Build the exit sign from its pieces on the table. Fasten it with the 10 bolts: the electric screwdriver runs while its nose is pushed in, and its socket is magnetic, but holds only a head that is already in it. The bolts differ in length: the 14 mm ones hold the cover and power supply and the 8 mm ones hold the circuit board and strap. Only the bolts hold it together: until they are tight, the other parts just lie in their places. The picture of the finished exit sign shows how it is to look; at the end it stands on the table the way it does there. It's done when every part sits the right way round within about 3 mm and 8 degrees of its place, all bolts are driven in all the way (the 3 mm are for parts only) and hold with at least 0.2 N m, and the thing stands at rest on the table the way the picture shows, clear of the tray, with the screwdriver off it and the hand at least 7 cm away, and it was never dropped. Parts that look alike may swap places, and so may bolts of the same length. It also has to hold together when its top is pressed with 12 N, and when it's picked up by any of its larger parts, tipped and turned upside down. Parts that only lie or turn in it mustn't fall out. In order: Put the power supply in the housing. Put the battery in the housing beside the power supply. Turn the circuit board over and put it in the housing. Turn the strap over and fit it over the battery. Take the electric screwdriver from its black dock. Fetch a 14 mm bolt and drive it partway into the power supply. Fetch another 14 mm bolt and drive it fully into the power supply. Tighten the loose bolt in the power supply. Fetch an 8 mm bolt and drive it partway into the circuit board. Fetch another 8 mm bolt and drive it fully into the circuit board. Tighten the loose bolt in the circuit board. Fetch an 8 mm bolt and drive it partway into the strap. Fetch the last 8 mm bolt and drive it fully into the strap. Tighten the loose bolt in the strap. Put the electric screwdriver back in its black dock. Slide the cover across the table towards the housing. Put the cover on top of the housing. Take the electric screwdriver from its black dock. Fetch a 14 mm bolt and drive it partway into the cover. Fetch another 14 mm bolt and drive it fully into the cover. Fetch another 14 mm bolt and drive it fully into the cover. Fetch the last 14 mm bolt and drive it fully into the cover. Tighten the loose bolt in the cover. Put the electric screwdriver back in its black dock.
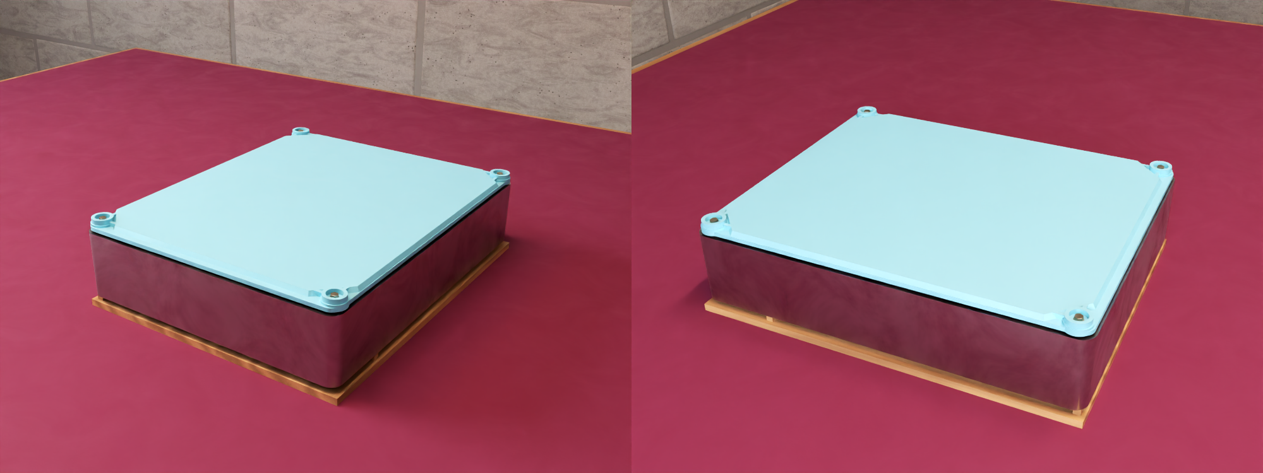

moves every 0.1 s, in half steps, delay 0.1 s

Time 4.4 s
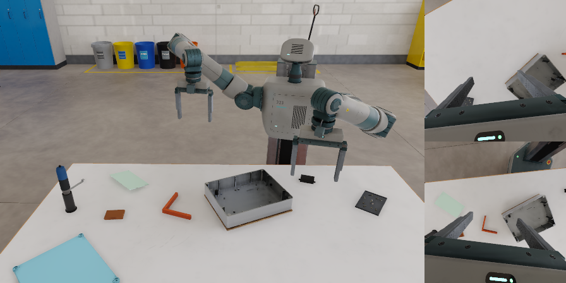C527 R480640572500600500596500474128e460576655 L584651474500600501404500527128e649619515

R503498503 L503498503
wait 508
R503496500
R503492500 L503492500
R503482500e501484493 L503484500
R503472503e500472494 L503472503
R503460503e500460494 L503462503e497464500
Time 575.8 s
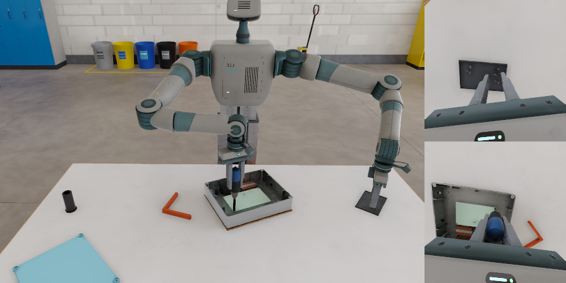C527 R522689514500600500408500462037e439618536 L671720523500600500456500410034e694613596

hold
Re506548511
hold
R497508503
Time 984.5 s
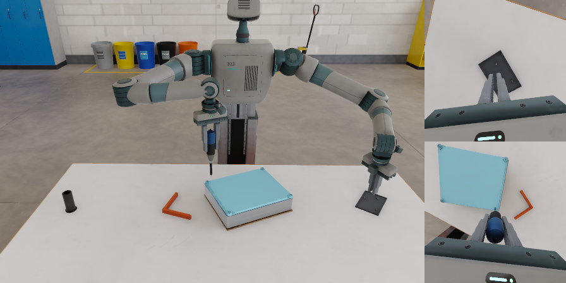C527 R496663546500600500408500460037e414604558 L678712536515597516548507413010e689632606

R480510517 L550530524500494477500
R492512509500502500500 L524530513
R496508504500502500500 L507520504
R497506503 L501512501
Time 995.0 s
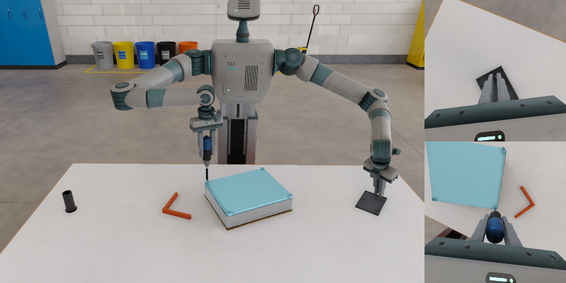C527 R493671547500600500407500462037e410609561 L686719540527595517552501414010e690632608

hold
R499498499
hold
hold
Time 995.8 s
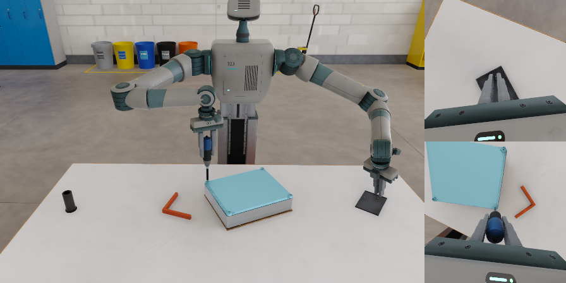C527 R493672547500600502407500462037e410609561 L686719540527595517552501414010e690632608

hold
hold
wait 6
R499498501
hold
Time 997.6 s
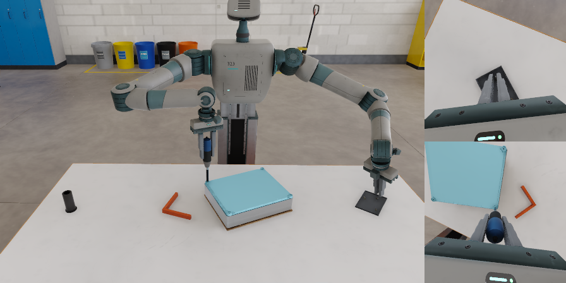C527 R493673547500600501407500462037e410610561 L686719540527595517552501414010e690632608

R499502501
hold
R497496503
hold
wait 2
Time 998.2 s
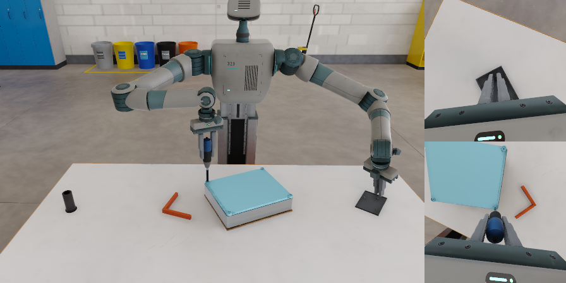C527 R493673547500600501407500462037e410610561 L686719540527595517552501414010e690632608

hold
R499496501
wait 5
R501498499
R506500497
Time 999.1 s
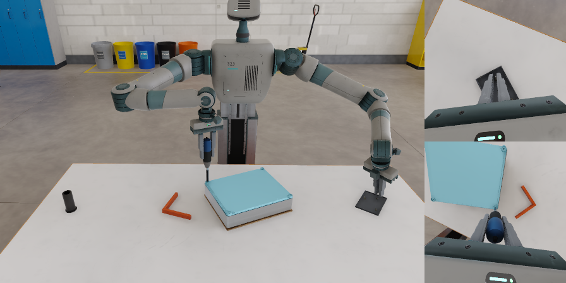C527 R493673547500600501407500462037e410610561 L686719540527595517552501414010e690632608

R506500497
hold
R500500503
R497500506
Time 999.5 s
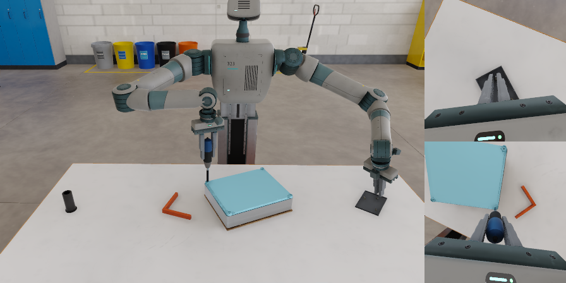C527 R494673547498600502407499462037e412610560 L686719540527595517552501414010e690632608

R494500511
R494500514
R494500511
hold
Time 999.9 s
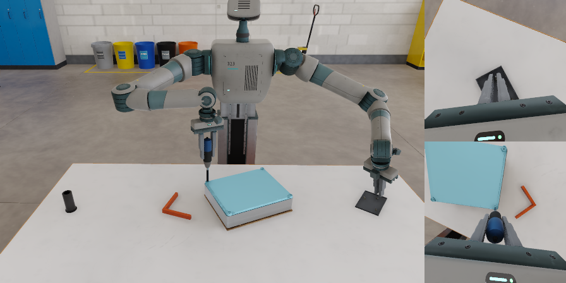C527 R494673547499600501407500462037e411610561 L686719540527595517552501414010e690632608

R497500503
R499500499
R500500494
R501498490
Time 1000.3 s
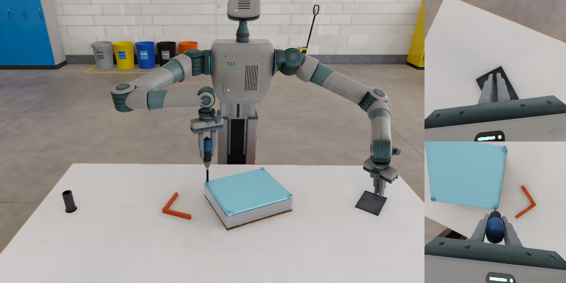C527 R494673548500600500407500462037e410610561 L686719540527595517552501414010e690632608

R501498490
hold
R499498501
R496498507
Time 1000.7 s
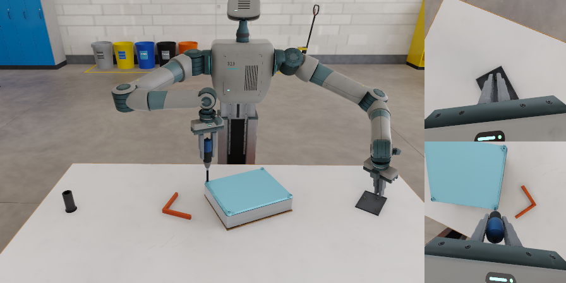C527 R494673546499600503407500462037e411610561 L686719540527595517552501414010e690632608

R494498511
R493498513
R494498511
hold
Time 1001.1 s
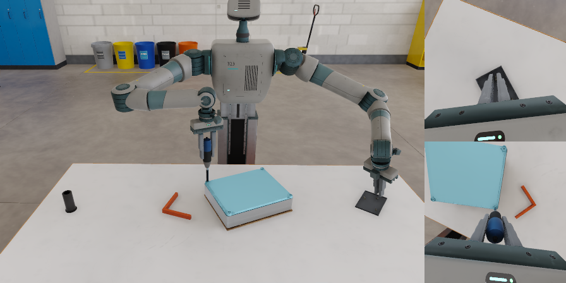C527 R493673547500600501407500462037e410611561 L686719540527595517552501414010e690632608

R497498503
R499498496
R500498492
R503500489
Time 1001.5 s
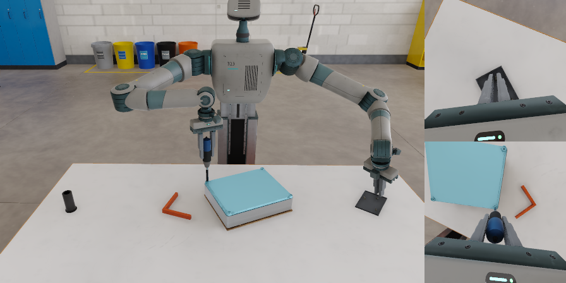C527 R493673548500600501407500462037e410611562 L686719540527595517552501414010e690632608

hold
hold
R500500500
R496500504
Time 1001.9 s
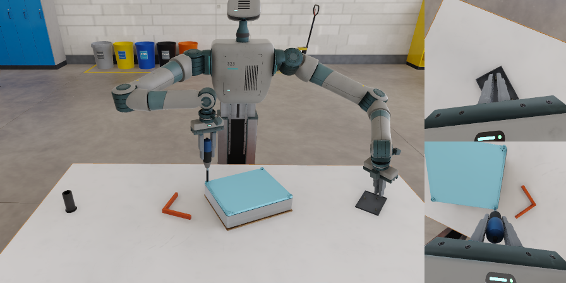C527 R494673546499600503407500462037e411610561 L686719540527595517552501414010e690632608

R494500509
R492500511
R493500513
R494500509
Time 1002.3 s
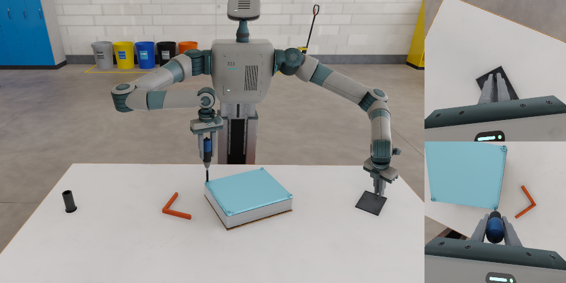C527 R493673547500600501407500462037e410611562 L686719540527595517552501414010e690632608

R497500503
R499500499
R500500494
R500500494
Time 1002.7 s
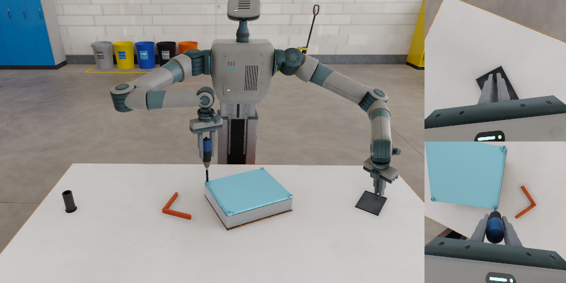C527 R493673547500600500407500462037e409611562 L686719540527595517552501414010e690632608

R501500496
hold
R500500503
R499500504
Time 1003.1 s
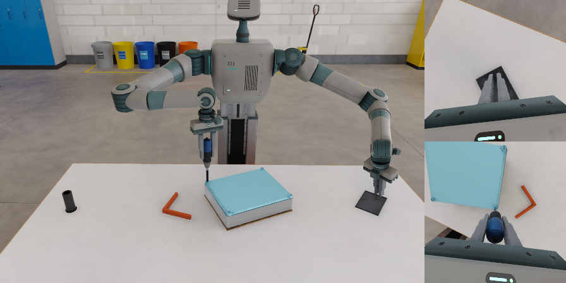C527 R493673547499600502407500462037e411611561 L686719540527595517552501414010e690632608

hold
hold
hold
hold
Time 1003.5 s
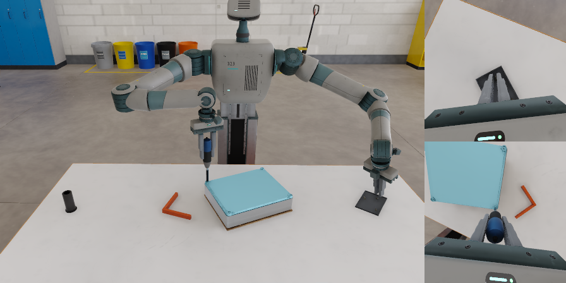C527 R493673547499600501407500462037e411611561 L686719540527595517552501414010e690632608

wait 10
R499502501
R499508501
hold
hold
hold
hold
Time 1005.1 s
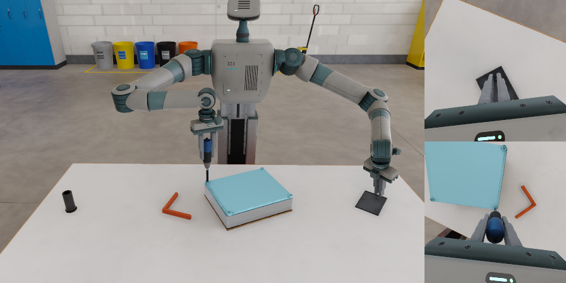C527 R493674547499600501407500462037e411611561 L686719540527595517552501414010e690632608

hold
hold
hold
hold
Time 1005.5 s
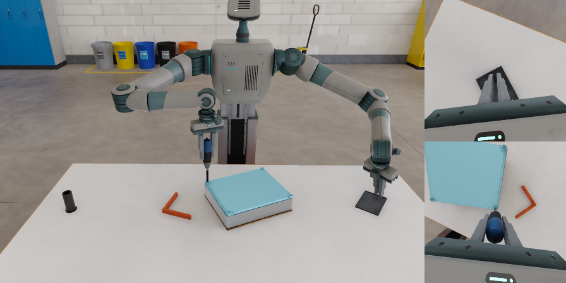C527 R493674547499600502407500462037e411611561 L686719540527595517552501414010e690632608

hold
hold
hold
hold
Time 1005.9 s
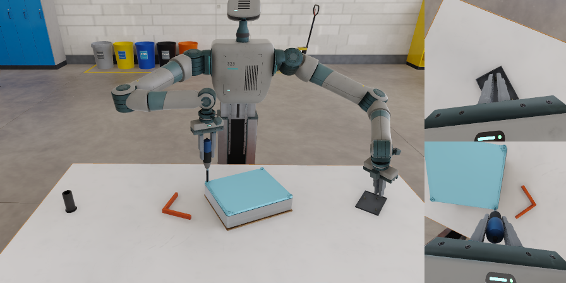C527 R493674547499600502407500462037e411611561 L686719540527595517552501414010e690632608

hold
hold
hold
hold
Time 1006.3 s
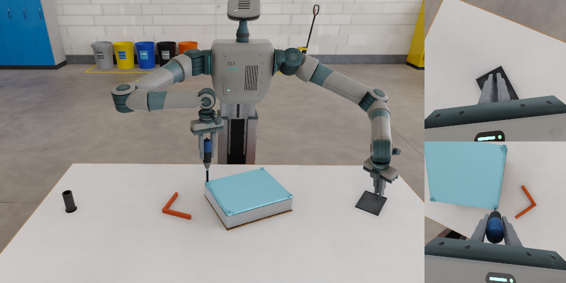C527 R493674547499600501407500462037e411611561 L686719540527595517552501414010e690632608

hold
hold
hold
hold
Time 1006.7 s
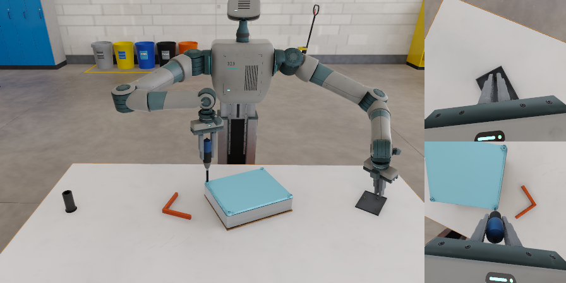C527 R493674547499600501407500462037e411611561 L686719540527595517552501414010e690632608

hold
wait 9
R499500501
R499498501
R499496501
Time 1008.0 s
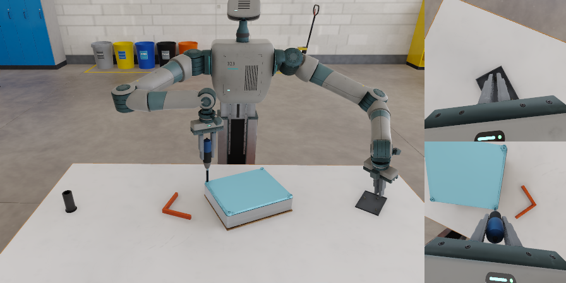C527 R493674547499600501407500462037e411611561 L686719540527595517552501414010e690632608

hold
hold
R499498501
hold
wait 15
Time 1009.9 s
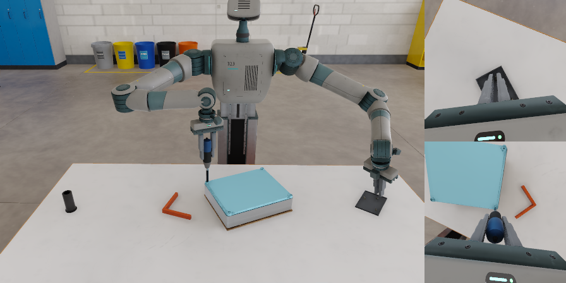C527 R493674547499600502407500462037e411611561 L686719540527595517552501414010e690632608

hold
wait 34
R499494501
R499490501 L499500501
R499486501 L500502503
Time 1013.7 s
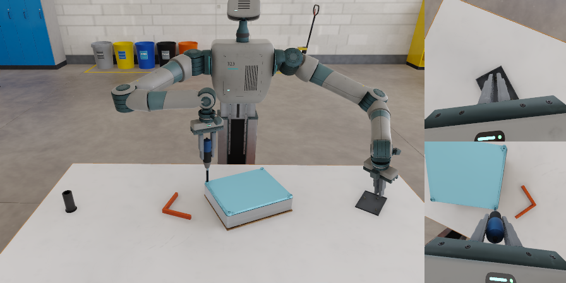C527 R493674547499600501407500462037e411611561 L686719540527595517552501414010e690632608

R497482503 L501506504
R497482503 L501510504
R499486504 L501512504
R500486503 L501510504
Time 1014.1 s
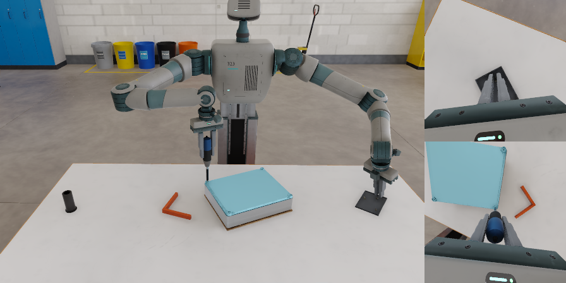C527 R493672547500600501407500462037e410610561 L687720540527595517552501414010e690633608

R500486503 L501510504
R499482501 L501508504
R497480503 L501506504
R499478504 L500502503
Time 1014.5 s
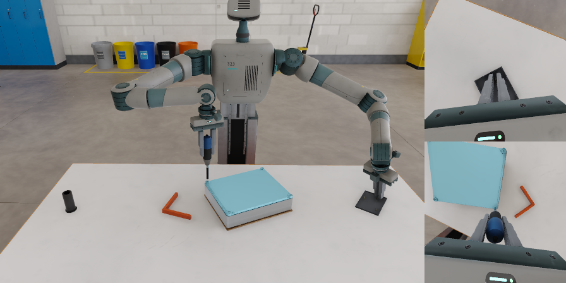C527 R494670547499600501407500462037e411609561 L687723540527595517552501414010e689634608

R497476506
R496474507
R496474507 L499498501
R496478507
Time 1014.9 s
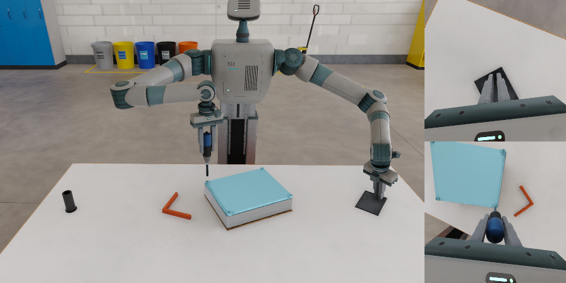C527 R493666548500600501407500462037e410607561 L687723540527595517552501414010e689634608

R496482507
R497486506
hold
hold
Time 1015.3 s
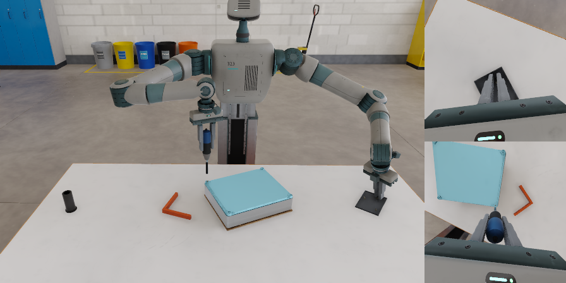C527 R493664548500600501407500462037e410606561 L687723540527595517552501414010e689634608

R499496501
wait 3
L500498503
L500500503
hold
L499500501
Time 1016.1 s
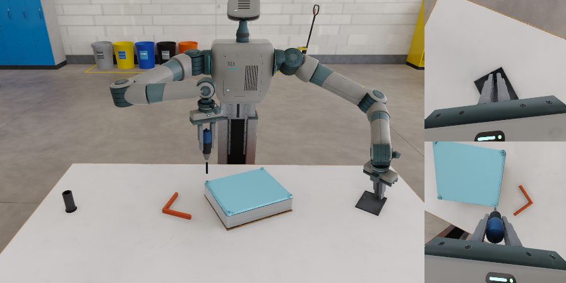C527 R493664548499600501407500462037e410605561 L687723540527595517552501414010e689634608

L499500501
L500502503
hold
L500500503
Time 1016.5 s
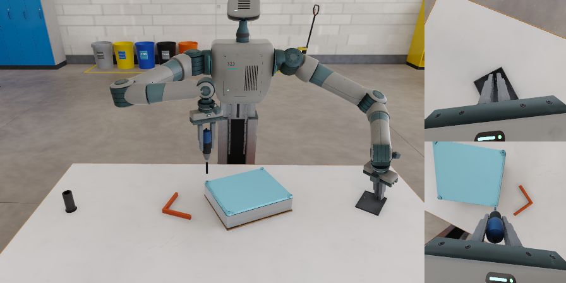C527 R493664548499600501407500462037e410605561 L688724540527595517552501414010e689634608

L500500503
L500502503
hold
L499498501
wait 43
L499498501500500500497
hold
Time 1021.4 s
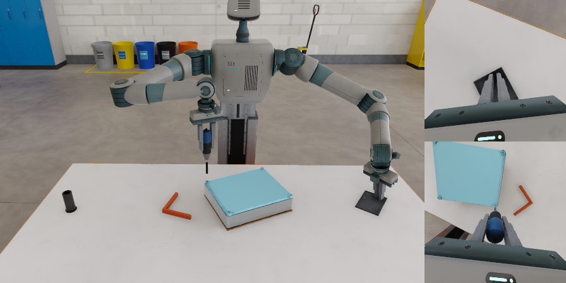C527 R493664548500600501407500462037e410605561 L688724540527595517552501414010e689634608

hold
L500498503499500499497
hold
hold
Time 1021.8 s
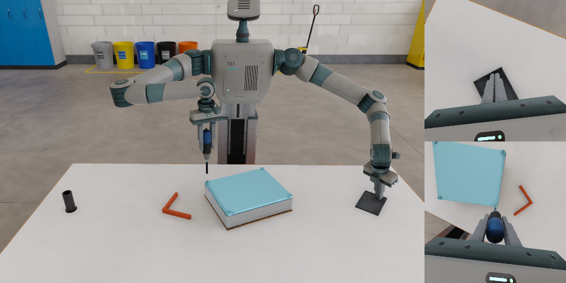C527 R493664548500600501407500462037e410605561 L688724540527595517552501414001e689634608

L500498503500500500500
hold
L499498501500500500506
hold
hold
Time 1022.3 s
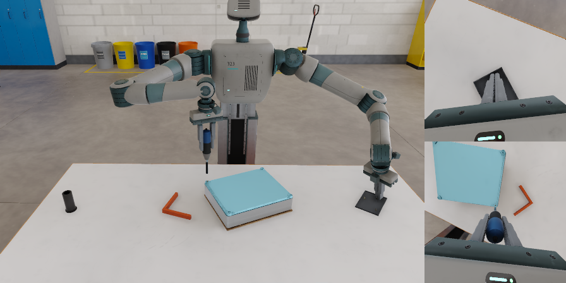C527 R493664548500600501407500462037e410605561 L688724540527595517552501414002e689634608

hold
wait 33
R499494501 L499494501
R504484499 L493478499501502504500
R510470493500502500500 L482458496501502510500
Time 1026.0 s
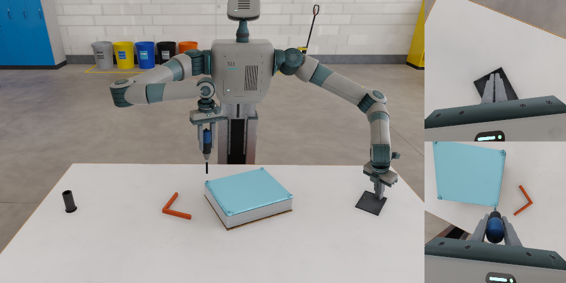C527 R493664548499600501407500462037e410605561 L688724540527595517551501414002e689634608

R534470477500506500500 L449454481500506523500
R556478460500508500500 L415464467500510534500
R575488447500508500500 L385478457500514542500
R582492440499508499500 L372484450499514547500
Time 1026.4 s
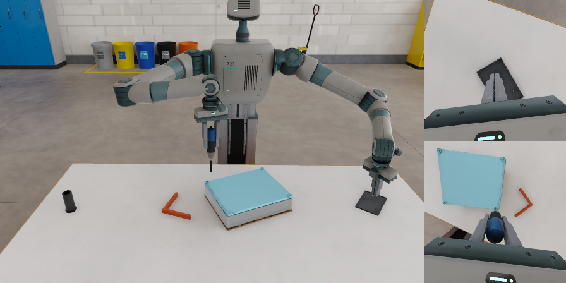C527 R499660544499600502406500465037e415603557 L678718536515598516547508412002e689633607

R583492439499510499500 L368484449498514548500
R583492439497510500500 L368482449496514547500
R582490440497510500500 L368482451495514548500e464526456
R583490441497510500500 L370482450493514547500
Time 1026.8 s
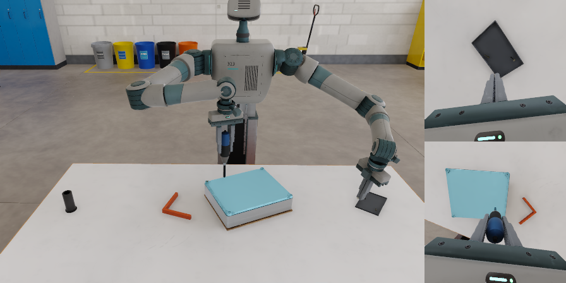C527 R514659533499600502405500470037e430603548 L657715527489598515536518408002e685637601

R584490440499510499500 L370480450492514548500
R584492440499510499500 L371480449490514547500
R584492437499510499500 L370480450489514545500
R584492437499510499500 L368480449489512545500
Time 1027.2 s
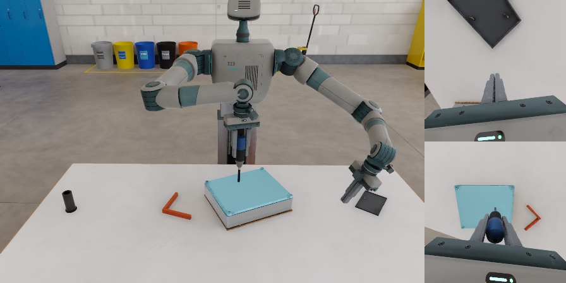C527 R528659522499600502403500476037e445602542 L635713518464592513523522405002e678642594

R583492436499510499500 L365478449486512545500
R583492436497510500500 L365476449485510547500
R584490437497510500500 L367476450483510545500
R584488440497510500500 L371476449483508545500
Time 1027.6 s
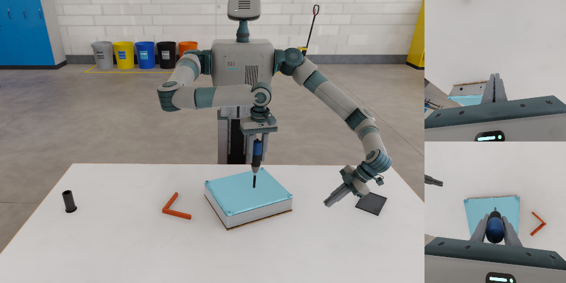C527 R543658511499600502402500482037e461601538 L613709509442581509510519402002e669649588

R583488441499510499500 L372478447483508545500
R580490439499510499500 L374478446482508544500
R577492441496508499500 L372478447479506544500
R573496446496508499500 L374478449481504543500
